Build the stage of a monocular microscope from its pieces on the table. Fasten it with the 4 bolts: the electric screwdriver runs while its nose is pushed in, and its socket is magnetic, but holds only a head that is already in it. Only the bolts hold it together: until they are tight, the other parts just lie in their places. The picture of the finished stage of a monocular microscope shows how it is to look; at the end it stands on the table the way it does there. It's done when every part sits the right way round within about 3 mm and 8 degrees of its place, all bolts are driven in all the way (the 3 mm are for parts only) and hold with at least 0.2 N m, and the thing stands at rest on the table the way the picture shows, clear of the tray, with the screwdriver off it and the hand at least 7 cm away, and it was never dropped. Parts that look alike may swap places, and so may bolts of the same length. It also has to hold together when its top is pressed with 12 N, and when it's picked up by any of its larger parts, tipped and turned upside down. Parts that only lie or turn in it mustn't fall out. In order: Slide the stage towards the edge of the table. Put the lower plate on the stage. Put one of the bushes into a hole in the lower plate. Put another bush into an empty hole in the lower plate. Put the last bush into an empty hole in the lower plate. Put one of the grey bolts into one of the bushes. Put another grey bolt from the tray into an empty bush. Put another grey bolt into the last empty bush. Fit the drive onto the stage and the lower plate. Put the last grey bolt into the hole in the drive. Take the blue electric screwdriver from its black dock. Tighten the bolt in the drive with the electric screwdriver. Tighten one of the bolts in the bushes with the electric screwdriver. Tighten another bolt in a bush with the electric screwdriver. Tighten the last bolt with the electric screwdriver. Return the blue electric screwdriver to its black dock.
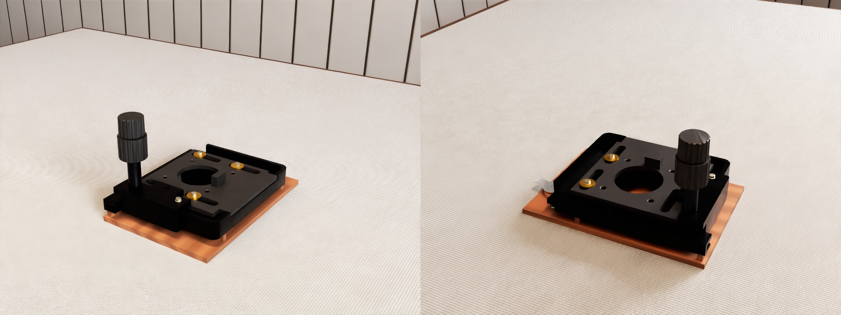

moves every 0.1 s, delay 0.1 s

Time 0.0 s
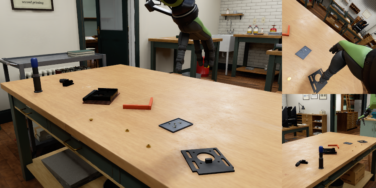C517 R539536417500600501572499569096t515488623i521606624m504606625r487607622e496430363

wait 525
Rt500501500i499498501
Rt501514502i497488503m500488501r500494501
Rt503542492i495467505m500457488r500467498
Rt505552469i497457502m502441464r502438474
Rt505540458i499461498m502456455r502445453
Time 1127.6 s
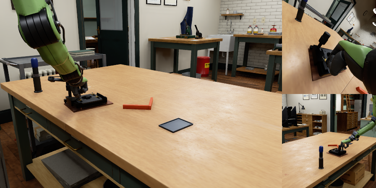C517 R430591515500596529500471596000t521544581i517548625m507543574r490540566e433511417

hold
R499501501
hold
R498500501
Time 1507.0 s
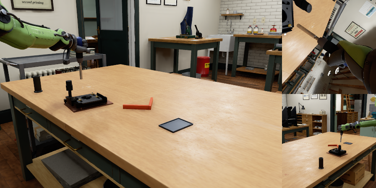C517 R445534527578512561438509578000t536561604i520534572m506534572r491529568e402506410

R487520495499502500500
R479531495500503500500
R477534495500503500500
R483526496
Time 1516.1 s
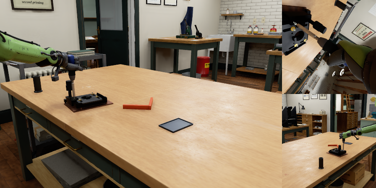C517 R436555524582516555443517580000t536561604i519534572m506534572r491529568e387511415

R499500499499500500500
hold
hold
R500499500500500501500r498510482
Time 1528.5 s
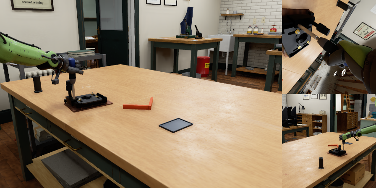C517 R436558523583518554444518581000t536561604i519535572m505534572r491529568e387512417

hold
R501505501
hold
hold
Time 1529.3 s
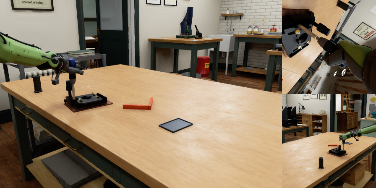C517 R437558523583518553444518581000t536561604i519535572m505534572r491529568e387512417

hold
hold
hold
hold
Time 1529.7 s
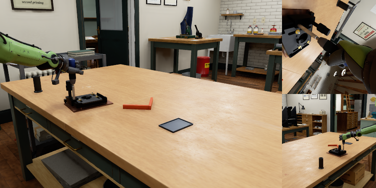C517 R437558523583518553444518581000t536561604i520535572m505534572r491529568e387512417

R500504501
hold
hold
hold
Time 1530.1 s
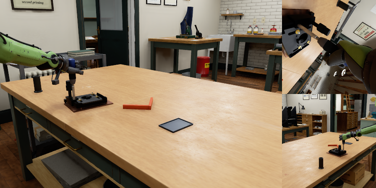C517 R436558523583518553444518581000t536561604i520535572m505534572r491529568e386512417

hold
hold
Ri500510486
hold
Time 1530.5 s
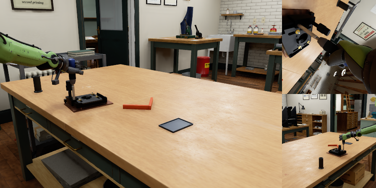C517 R436558523583518554444518581000t536561604i520535572m506534572r491529568e386512417

Rr498510481
hold
hold
hold
Rr499511482
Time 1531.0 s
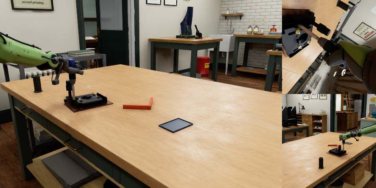C517 R437558524583518553444518581000t536561604i520535572m505534572r491529568e386512417

hold
hold
hold
hold
hold
hold
hold
hold
hold
hold
Ri499510486
hold
Rm500508481
hold
Rr499511483
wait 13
Ri499511487
hold
hold
hold
R500501500
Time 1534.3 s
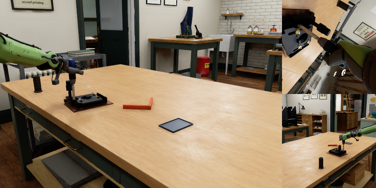C517 R437558524583518553444518581000t536561604i519535572m505534572r491529568e386512417

R500499500
R500498501
R500497501
hold
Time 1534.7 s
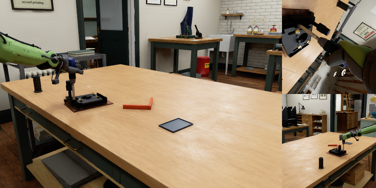C517 R437558523583518554444518581000t536561604i519535572m506534572r491529568e386512416

Ri500510486
R500501500
R500503500
R501505499
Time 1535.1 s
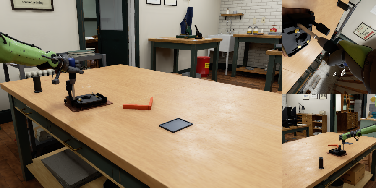C517 R436558524583517554444518581000t536561604i520535572m506534572r491529568e386512417

R501506500
R501506501
hold
hold
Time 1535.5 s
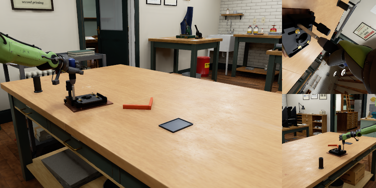C517 R437558524583517554444518581000t536561604i520535572m506534572r491530569e387512417

hold
hold
hold
R501505501500500499500
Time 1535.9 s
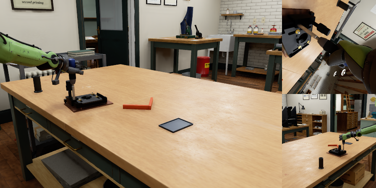C517 R437558524583517554444518581000t536561604i520535572m506534572r491530568e387512417

hold
hold
hold
Ri499510486
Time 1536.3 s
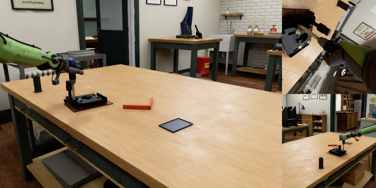C517 R437558524583518553444518581000t536561604i519535572m506534572r491529568e387512417

hold
hold
hold
hold
hold
Rm500508482
hold
hold
Rr499510482
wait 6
Ri500510485
hold
hold
hold
hold
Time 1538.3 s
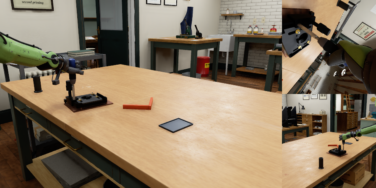C517 R437558524583517554444518581000t536561604i520535572m506534572r491529568e387512417

Rr499511482
hold
hold
hold
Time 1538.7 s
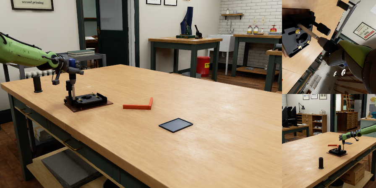C517 R437558524583517553444518581000t536561604i520535572m505534572r491529568e387512417

hold
Ri499510486
hold
hold
hold
hold
Rm500508481
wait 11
Ri500510486
hold
hold
hold
hold
hold
Rr499510481
hold
hold
hold
hold
Rm499508481
hold
hold
Rm500508481r498511482
hold
hold
Rr499511482
hold
hold
hold
hold
hold
hold
hold
Rr499511483
hold
R500503500
R499501500
R498499500
R498498499
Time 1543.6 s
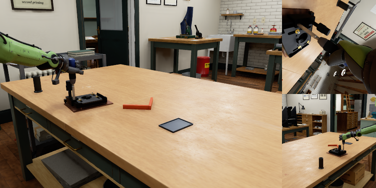C517 R437558524583517554444518581000t536561604i520535572m505534572r491529568e386512417

R498496499m501508481
R498495500500500500500
R498493500i499510486
R499493499
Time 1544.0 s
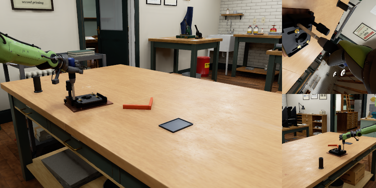C517 R436556524582516554444518581000t536561604i520535572m506534572r491529568e386512416

Rm500508481
R500498499
hold
R499499499500500500500
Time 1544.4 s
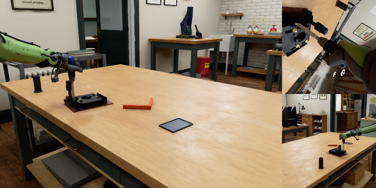C517 R436555524582517554443518580000t536561604i520535572m506534572r491529568e386511416

hold
hold
R500499499
hold
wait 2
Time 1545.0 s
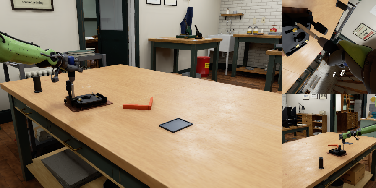C517 R436555524582516554443518580000t535561604i519535572m505534572r491529568e386511415

Rm499508481
hold
hold
hold
hold
Ri499511487m500508481
hold
hold
hold
hold
hold
Ri500510486
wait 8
Rm501508481
Rr499511484
hold
hold
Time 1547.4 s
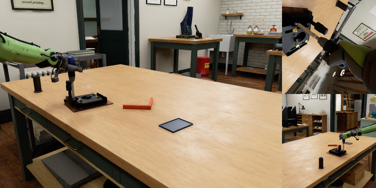C517 R436555524582516554443518580000t536561604i520535572m506534572r491529568e386511415

Rm500508481
Rr499511483
hold
hold
hold
hold
hold
Rm499508481
hold
hold
hold
hold
Rr498511482
hold
hold
Rm500508481
hold
hold
hold
hold
hold
Rr499511482
hold
hold
hold
hold
hold
Rm501508481
hold
hold
hold
Ri499510485m500508481
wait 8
Ri500510486m499508481
hold
hold
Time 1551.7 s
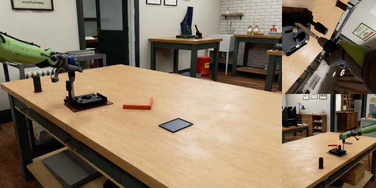C517 R436555524582516554443518580000t536561604i520535572m506534572r491529568e386511416

hold
Rr499511482
hold
Rm500508481
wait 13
Rm501508481
hold
hold
hold
hold
hold
Rm500508481
hold
hold
hold
Ri499510486m499508481
R500497499
R500493499
R502488503
R509483512
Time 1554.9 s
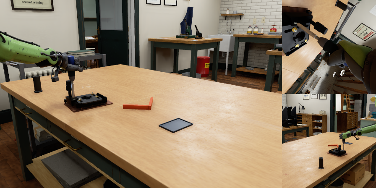C517 R436554524582516555443518580000t536561604i519535572m505534572r491529568e387511415

R517482523500502500500
R523489534500503500500
R525498542500504501500
R523503547500505501500m500508480
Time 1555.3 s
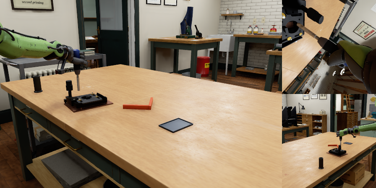C517 R444548535584516552446518582000t536561604i519535572m505534572r491529568e392514428

R519506543499504501500
R514508529
R508508514
R502506503
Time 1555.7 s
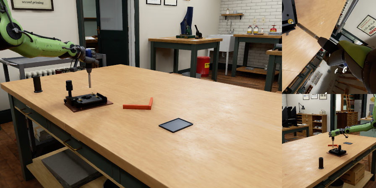C517 R452552551586516548450518585000t536561604i519535572m505534572r491529568e395515444

R499503499500500501500
Ri500510486
hold
Rm501508481
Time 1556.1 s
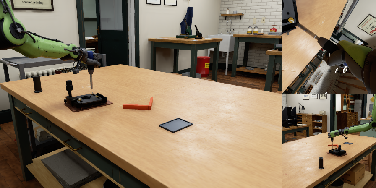C517 R453553551586516548450518585000t536561604i520535572m505534572r491529568e395515444

hold
hold
hold
hold
hold
Rm500508481
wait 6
Rm499508481
hold
Rr498511483
hold
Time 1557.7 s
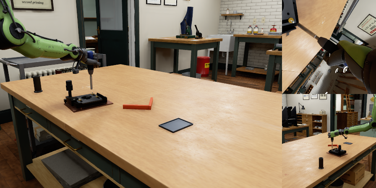C517 R453553551586516548450518585000t536561604i520535572m506534572r491529568e395515444

hold
hold
hold
Rm500508480
hold
hold
Rr499511483
hold
hold
Rm501508481
hold
hold
hold
hold
hold
Rm500508481
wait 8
Rm499508481
hold
hold
hold
Rr499511483
hold
hold
Rm500508480
hold
hold
hold
hold
hold
hold
Rm501508481
hold
hold
Ri499510486
hold
hold
Rm500508481
hold
hold
R499502499501500500500
R500506497502499499500
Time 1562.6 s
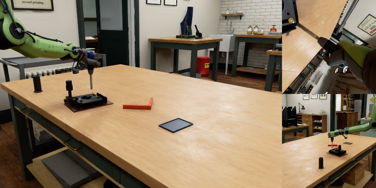C517 R453553551586516548450518585000t536561604i519535572m506534572r491529568e395515444

R500507497
R499506498
hold
R499501500
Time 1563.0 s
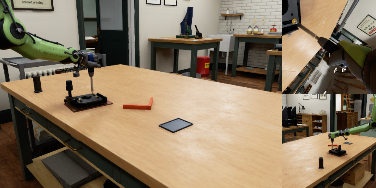C517 R453556550586514548450517585000t536561604i519535572m506534572r491529568e395515445

Rm499508481
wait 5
Rm500508481
hold
hold
Ri500510487
hold
hold
Rm501508480
hold
hold
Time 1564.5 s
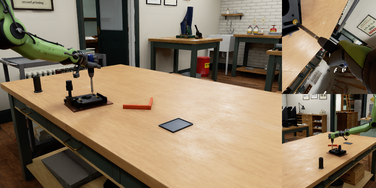C517 R453556550586514548450517585000t536561604i520535572m506534572r491529568e395515445

hold
Ri500510486m500508481
hold
hold
hold
Rm499508482
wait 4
Rm500509482
hold
hold
Rm500509483
hold
R499501499
R499502499501500501500
